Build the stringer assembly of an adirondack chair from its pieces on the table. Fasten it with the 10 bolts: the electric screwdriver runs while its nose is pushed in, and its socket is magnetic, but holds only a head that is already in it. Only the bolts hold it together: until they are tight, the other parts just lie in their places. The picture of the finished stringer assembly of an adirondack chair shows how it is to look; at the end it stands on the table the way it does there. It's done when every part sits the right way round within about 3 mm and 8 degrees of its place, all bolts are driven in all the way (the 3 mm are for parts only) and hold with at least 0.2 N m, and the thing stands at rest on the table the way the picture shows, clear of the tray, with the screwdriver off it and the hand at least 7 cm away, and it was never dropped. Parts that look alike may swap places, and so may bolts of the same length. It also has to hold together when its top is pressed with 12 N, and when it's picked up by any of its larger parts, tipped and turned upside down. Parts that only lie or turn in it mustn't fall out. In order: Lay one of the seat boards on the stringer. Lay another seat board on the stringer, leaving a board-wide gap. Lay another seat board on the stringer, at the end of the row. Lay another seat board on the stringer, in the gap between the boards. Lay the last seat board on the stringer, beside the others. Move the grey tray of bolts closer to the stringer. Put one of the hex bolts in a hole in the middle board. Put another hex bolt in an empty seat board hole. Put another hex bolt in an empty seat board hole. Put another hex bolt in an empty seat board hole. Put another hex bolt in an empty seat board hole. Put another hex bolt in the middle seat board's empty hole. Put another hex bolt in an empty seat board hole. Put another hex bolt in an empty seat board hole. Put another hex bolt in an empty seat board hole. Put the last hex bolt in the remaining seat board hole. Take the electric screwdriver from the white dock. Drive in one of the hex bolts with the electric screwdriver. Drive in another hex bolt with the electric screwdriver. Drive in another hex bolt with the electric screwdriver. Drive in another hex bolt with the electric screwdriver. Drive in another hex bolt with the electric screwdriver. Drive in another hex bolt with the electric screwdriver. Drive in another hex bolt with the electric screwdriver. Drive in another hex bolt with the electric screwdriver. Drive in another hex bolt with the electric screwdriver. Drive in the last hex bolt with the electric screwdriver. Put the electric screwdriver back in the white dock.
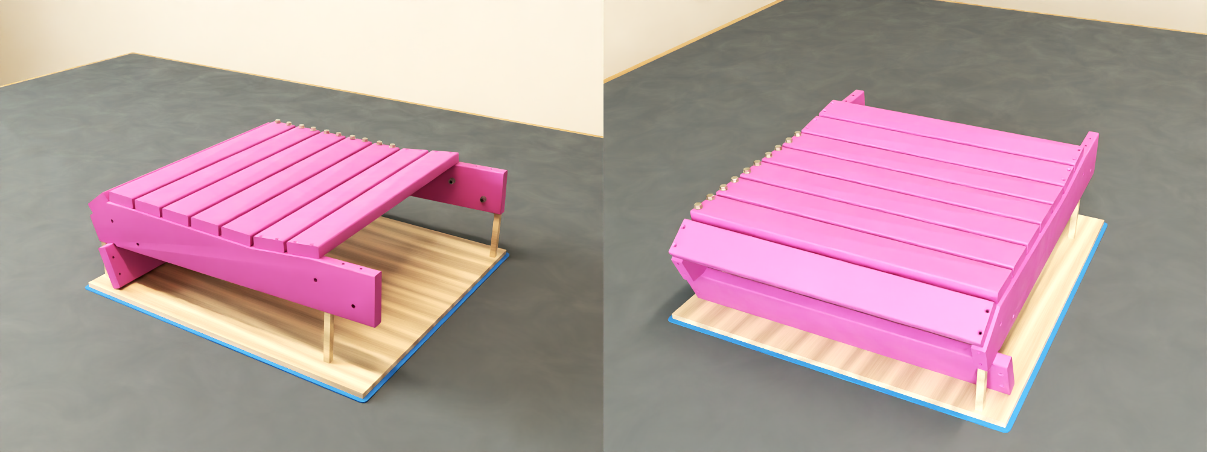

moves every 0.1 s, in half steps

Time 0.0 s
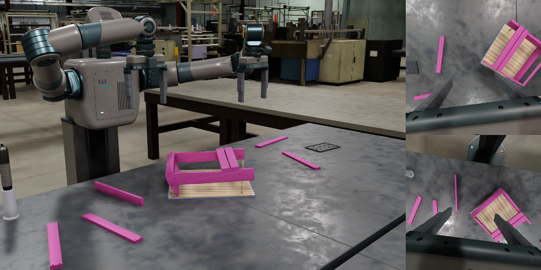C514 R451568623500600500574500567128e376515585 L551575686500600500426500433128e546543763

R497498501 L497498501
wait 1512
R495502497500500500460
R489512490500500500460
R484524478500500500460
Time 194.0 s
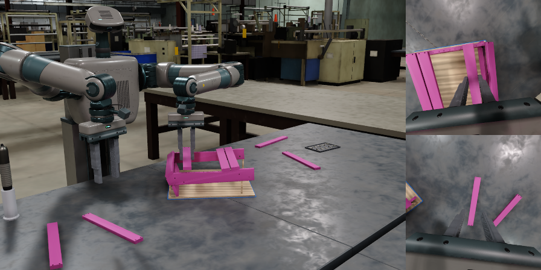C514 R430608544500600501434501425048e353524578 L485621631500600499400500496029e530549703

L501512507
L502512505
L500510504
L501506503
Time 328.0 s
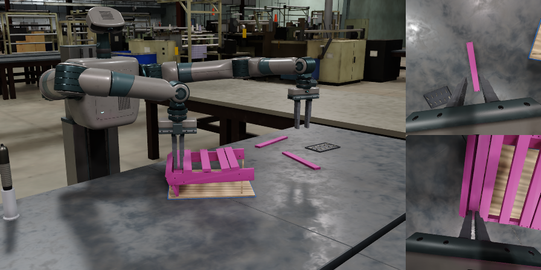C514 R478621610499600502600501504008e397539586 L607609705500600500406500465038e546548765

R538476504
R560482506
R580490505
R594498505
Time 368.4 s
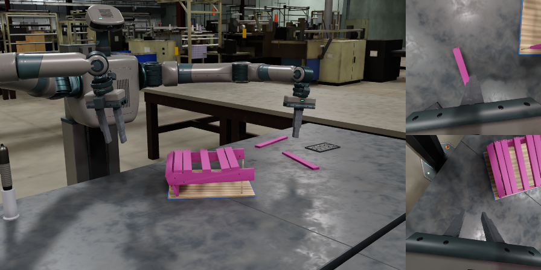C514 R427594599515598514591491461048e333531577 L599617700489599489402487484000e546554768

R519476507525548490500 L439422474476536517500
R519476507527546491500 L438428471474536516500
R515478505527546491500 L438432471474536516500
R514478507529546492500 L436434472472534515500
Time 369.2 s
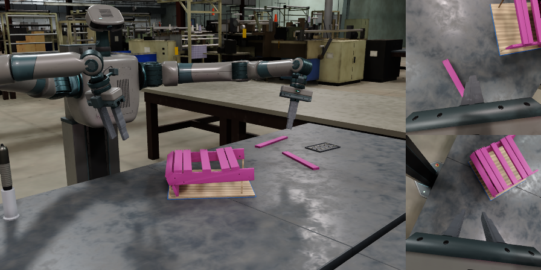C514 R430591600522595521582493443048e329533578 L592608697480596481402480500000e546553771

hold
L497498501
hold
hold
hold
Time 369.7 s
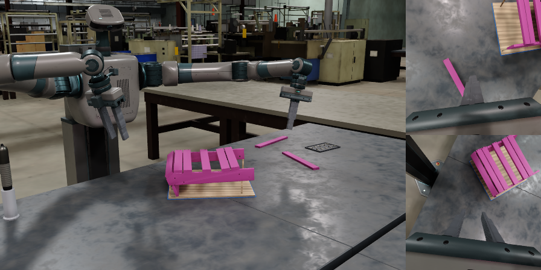C514 R430591600522595520582493444048e330533578 L592609697481596481402480499000e546553771

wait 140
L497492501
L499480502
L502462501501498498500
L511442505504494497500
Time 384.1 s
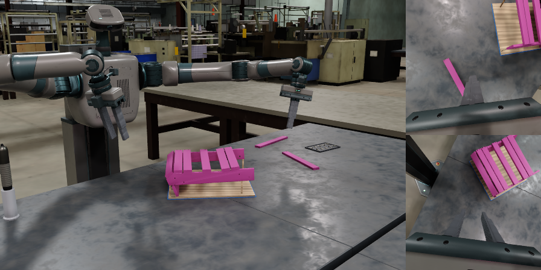C514 R430591600522595520582493444048e330533578 L592607697481596481402480499000e546552771

L517436511510490494500
L526446515513482491500
L533472519517478488540e500470473
Re504494500 L542508523521472486540
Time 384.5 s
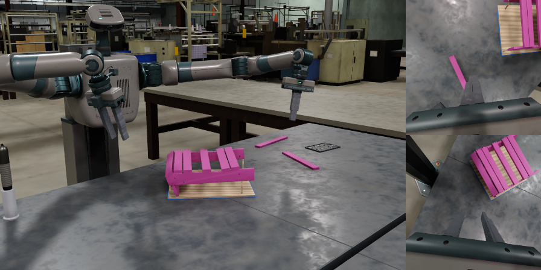C514 R429591600522595520582493444048e330533578 L596599699485598486402484491012e546548768

L545544523522470484535
L543580522522470484500
L537608519519474485500
L530626515514478485500
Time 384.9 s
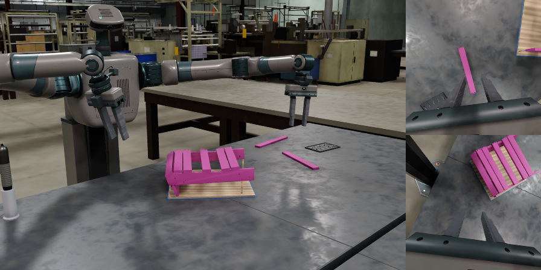C514 R429591600522595520582493444048e330532578 L602608702494600495404493474047e546549766

L521630511511484488500
L514626507
L508616506503494495500
L504600504502496496500
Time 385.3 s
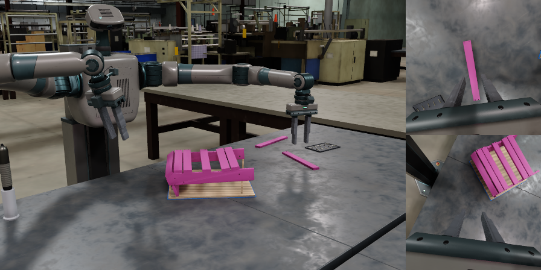C514 R430591600522595520582493444048e330532578 L606628703499600500405499468047e546557765

L502580505
L500558504
L498540504
hold
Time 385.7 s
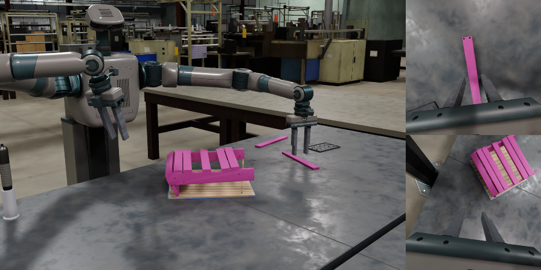C514 R430591600522595520582493444048e330532578 L606639704500600501406501466047e546562764

L496510503
hold
hold
hold
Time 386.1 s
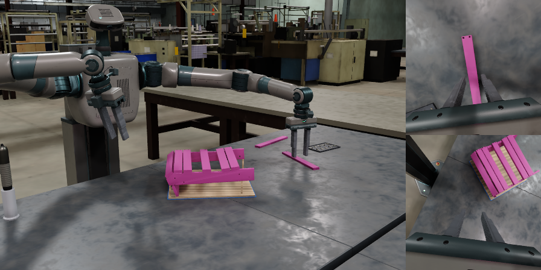C514 R429591600522595520582493444048e330532578 L606641704500600501406501466047e546563764

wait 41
L497502501
L499512502500500500494
L499520502e501506489
Re504502500 L499524502
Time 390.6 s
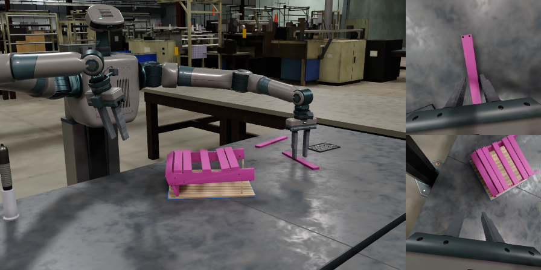C514 R429592600522595520582493444048e330532578 L606643704500600501406500467041e546564764

L499522502
L499516502
L499512502
hold
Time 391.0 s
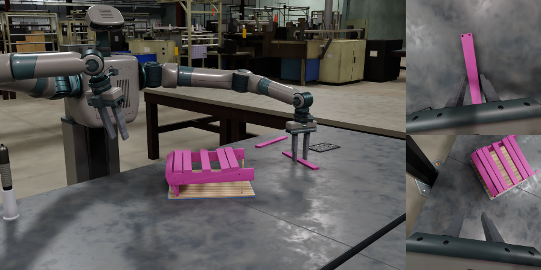C514 R429591600522595520582493444048e330532578 L606646704500600501406501467041e546564763

hold
L499498502500500500460
L499498502500500500460
L499498502500500500471
hold
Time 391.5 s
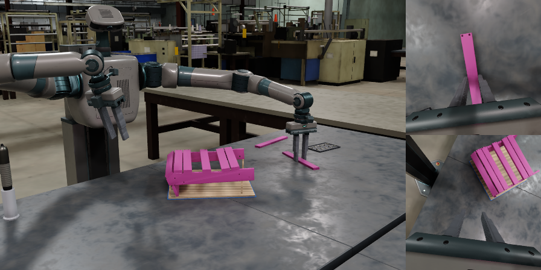C514 R429591600522595520582493444048e330532578 L607646704500600500406500467029e546564763

hold
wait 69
R499498502500502500500 L497494501
R503492504502504501500 L496484500
R508484506503508499500 L496468500
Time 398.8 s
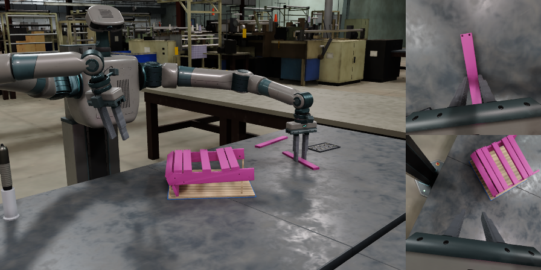C514 R430591600522595520582493443048e330532578 L607646704500600501406500467029e546564763

R513478509508514497500 L493446496498502499500
R517476511513520497500 L489424495496504503500
R517476511518528496500 L479402489493510505500
R517476511521532495500 L467386486490518511500
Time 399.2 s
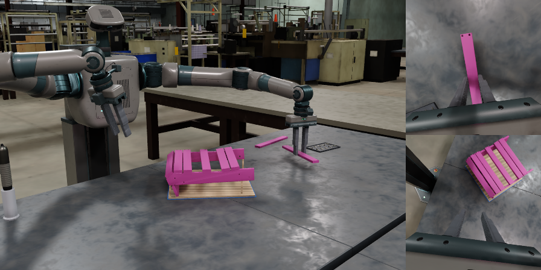C514 R432588601525594523576496436048e331531578 L605637704499600499405499468029e546560765

R517478511525538495500 L455378482486526515500
R516478508527540496500 L446378479482532518500
R516480508529540497500 L440386476477536520500
R514480507529540497500 L438398473474538520500
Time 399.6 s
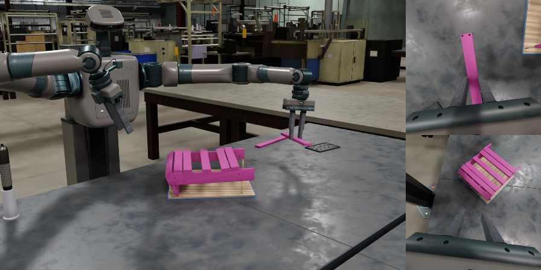C514 R435585603532590530562504422048e329532578 L598619700491599491402490483029e546555769

R514482507530538497500 L438408473472540520500
R514482507530538497500e484508501 L433418473470540519500
R514484507532538498500 L430426474470540516500
R512484508534538499500 L426434474468538515500
